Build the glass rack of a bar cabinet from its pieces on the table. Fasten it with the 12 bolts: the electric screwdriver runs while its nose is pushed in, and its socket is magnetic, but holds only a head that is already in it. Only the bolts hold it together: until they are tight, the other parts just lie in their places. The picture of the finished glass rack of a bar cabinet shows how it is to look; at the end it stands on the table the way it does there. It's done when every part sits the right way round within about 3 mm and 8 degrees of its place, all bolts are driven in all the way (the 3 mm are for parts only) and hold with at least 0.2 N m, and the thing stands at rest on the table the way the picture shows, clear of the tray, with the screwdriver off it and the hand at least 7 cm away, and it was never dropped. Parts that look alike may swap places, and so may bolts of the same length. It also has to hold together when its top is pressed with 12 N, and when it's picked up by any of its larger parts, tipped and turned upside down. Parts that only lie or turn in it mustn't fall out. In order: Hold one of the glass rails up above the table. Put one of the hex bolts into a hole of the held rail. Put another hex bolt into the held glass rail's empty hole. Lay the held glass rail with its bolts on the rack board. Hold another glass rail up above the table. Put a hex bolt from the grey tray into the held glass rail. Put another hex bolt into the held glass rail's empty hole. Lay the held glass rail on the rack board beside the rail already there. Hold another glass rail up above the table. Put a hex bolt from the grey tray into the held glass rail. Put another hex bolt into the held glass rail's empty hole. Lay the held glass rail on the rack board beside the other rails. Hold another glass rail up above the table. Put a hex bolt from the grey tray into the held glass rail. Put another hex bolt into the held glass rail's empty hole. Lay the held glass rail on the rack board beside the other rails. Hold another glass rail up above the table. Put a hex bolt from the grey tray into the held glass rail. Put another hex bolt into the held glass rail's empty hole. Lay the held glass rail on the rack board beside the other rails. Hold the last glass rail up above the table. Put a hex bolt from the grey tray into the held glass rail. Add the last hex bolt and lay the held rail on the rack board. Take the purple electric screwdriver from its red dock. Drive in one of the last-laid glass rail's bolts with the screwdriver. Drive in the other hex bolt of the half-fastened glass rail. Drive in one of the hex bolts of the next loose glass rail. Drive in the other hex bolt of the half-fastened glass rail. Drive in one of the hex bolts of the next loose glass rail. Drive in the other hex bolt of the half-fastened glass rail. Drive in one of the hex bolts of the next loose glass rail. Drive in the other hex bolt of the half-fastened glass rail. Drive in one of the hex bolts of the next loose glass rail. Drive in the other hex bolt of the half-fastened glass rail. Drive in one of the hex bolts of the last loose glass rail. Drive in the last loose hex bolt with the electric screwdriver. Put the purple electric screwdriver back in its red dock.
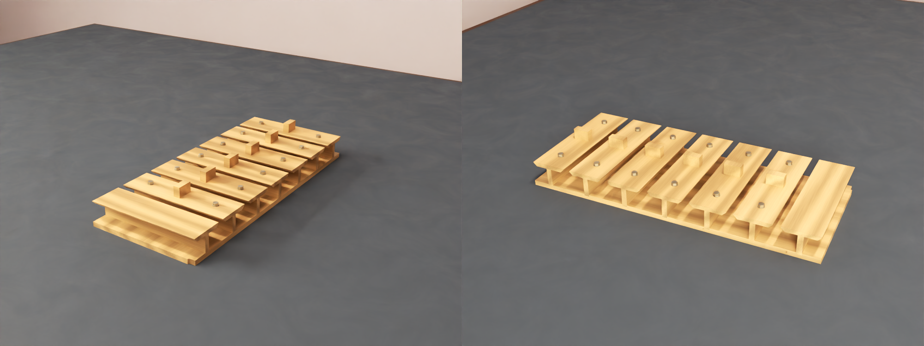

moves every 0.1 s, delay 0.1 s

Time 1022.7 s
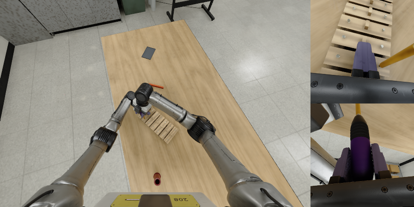C569 R482665296482594470583498444032e558637268 L492699305573543447441500419000e440646257 E500569

hold
hold
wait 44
L500501500
L500504499
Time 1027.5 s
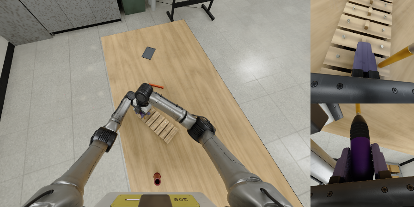C569 R482664296482594470583498444032e558637268 L492699305573543447441500419000e441645257 E500569

L500506499
L500507500
L500505501
hold
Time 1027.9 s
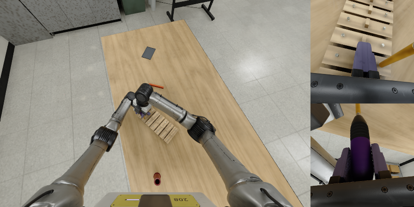C569 R482664296482594470583498444032e558637268 L492701305573542447441500419000e442644259 E500569

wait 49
R500502499
hold
R500503499
hold
R500503499
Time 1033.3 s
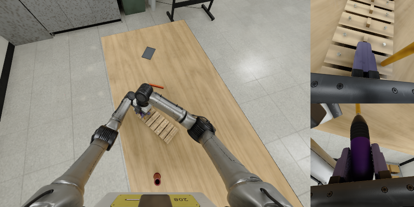C569 R482665296482594470583498444032e558637267 L492701305573542447441501419000e442644259 E500569

R500503500
hold
R500503499
hold
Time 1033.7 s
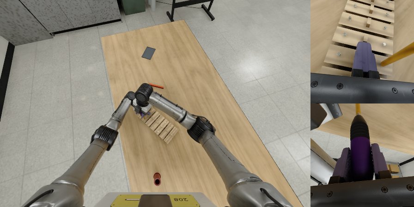C569 R482665296482594470583498444032e558637267 L492701305573542447441501419000e442644259 E500569

hold
R501503499
hold
R500503499
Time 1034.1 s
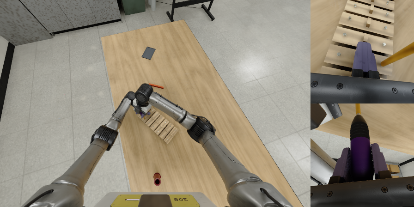C569 R482665296482594470583498444032e559637267 L492701305573542447441501419000e442644259 E500569

hold
R500504499
hold
hold
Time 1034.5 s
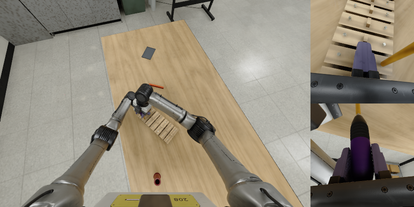C569 R482665296482594470583498444032e558637267 L492701305573542447441501419000e442644259 E500569

hold
R500504499
hold
hold
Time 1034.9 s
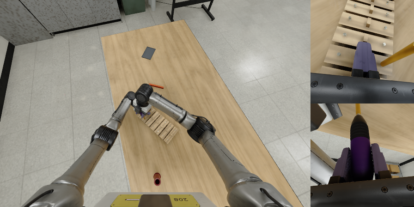C569 R482666296482594470583498444032e558637267 L492701305573542447441501419000e442644259 E500569

R500503498
hold
R500503499
hold
